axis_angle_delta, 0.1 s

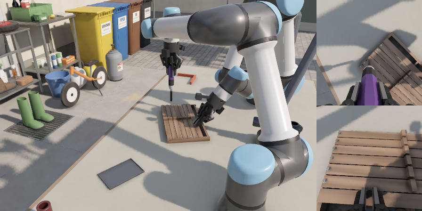R 306 9 812, 52 29 -80, 50 -87 0, 10. L 493 -140 982, 0 0 -100, -94 34 0, 27. Camera 72 1046 1454, 34 -82 -47, -93 -38 -2

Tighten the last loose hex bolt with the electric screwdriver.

right position: 0.0 0.0 -0.8; rotation: -0.71 0.70 0.04 0.7; gripper: 1.0
left position: 0.1 0.4 0.1; gripper: 1.7
